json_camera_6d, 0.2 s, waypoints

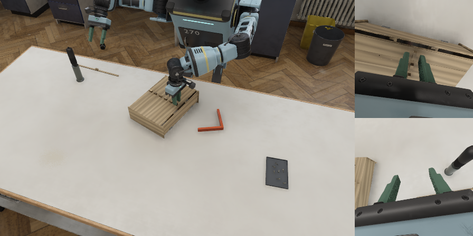R -435 -415 1470, -22 96 15, -92 -25 29, 64. L -4 -87 1386, 3 66 75, -60 62 -52, 22. Base. Camera 1107, -2 -66 -75
{"right": {"position": [-0.435, -0.415, 1.470], "rotation": [-0.315, 0.077, -0.946, -0.923, -0.255, 0.287], "gripper": 0.064}, "left": {"position": [-0.004, -0.087, 1.386], "rotation": [0.803, 0.433, -0.409, -0.595, 0.615, -0.517], "gripper": 0.022}, "base": [0.000, 0.000, 0.000]}

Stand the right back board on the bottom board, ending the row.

{"right": {"position": [-0.446, -0.409, 1.510], "rotation": [-0.331, 0.156, -0.931, -0.923, -0.260, 0.284], "gripper": 0.064}, "left": {"position": [0.014, -0.110, 1.361], "rotation": [0.838, 0.393, -0.379, -0.545, 0.628, -0.555], "gripper": 0.022}, "base": [0.000, 0.000, 0.000]}
